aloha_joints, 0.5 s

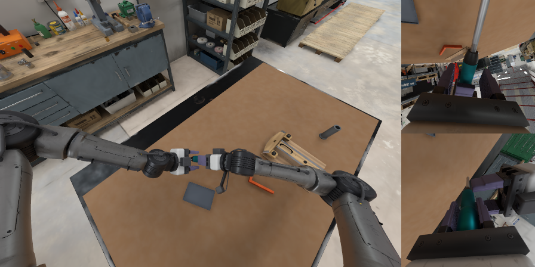R joints 51 40 -75 127 46 -49 74, 414 -15 225, 30 71 -63, -30 70 65, 34. L joints 95 34 -129 126 9 -24 46, 416 28 217, 29 -71 -64, 92 2 40, 52. Torso joints 396. Base. Head 0 60. Camera 227 0 768, 50 0 -87, 0 -100 0
[1.665, 0.601, -2.248, 2.202, 0.165, -0.423, 0.810, 0.55, 0.887, 0.704, -1.306, 2.209, 0.809, -0.852, 1.290, 0.36, 0.396, 0.000, 0.000, 0.000, 0.001, 1.046]

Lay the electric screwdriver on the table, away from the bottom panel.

[1.604, 0.547, -2.220, 2.128, 0.155, -0.425, 0.812, 0.55, 0.886, 0.705, -1.305, 2.210, 0.809, -0.849, 1.290, 0.00, 0.396, 0.000, 0.000, 0.000, 0.002, 1.046]
